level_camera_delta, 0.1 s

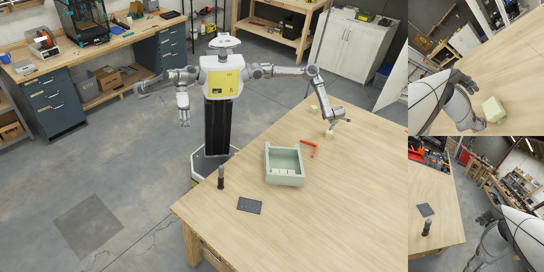R -113 1033 1279, 0 100 0, 9 0 -100, 104, tips 9 -10 133, 25 112 135, 7 113 135, -11 113 131. L 955 1446 1672, -7 100 4, -40 1 -91, 65, tips 12 -11 134, 26 -91 136, 7 -91 135, -11 -44 71. Base. Camera 1554, -1 68 74, 100 1 0

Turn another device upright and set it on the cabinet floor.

L500503500500500500499t500500500i500500500m500500500r500500500 B500500500
